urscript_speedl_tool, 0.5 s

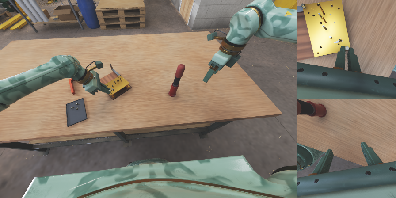R 287 325 339, 0 100 1, 74 0 68, 70. L -225 436 333, 40 91 14, 35 0 -94, 8. Base. Camera 508, 0 84 54, 100 0 0

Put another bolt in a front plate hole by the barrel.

speedl(in_tool([0.000, 0.000, 0.000, 0.00, 0.00, 0.00]), a=5) # right
rq_move(93) # right
speedl(in_tool([-0.002, 0.000, 0.006, 0.00, 0.01, 0.00]), a=5) # left
rq_move(255) # left
set_base([0.000, 0.000, 0.000])
